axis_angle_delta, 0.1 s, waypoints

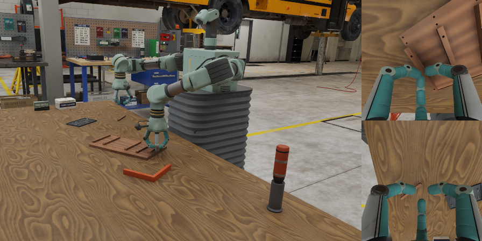R 409 -304 109, 0 0 -100, 91 -42 0, 28, tips 0 -22 132, 19 11 132, -19 11 132. L 470 226 23, 0 0 -100, 50 -87 0, 5, tips 0 15 132, 7 -6 130, -6 -6 131. Base. Camera 1091 1311 502, -54 -80 -27, -83 55 4

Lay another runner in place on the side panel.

right position: 0.0 0.0 0.0; rotation: 0.85 -0.45 0.26 0.6; gripper: 2.8; thumb: 0.0 0.0 0.0; index: 0.0 0.0 0.0; middle: 0.0 0.0 0.1
left position: -0.1 0.2 -0.4; rotation: 0.93 0.36 -0.07 5.1; gripper: 0.0; thumb: 0.0 -0.7 -0.4; index: -0.5 0.5 -0.5; middle: 0.6 0.7 -0.6
base: 0.0 0.0 0.0
